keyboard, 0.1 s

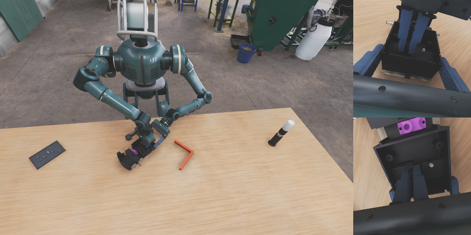R -117 816 499, 1 100 -1, -73 2 68, 7. L -105 817 529, -63 31 -71, -75 0 66, 93. Base. Camera 863, 5 75 65, 100 -6 0

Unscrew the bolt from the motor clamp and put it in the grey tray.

R> w1 e1 x7 L> x10
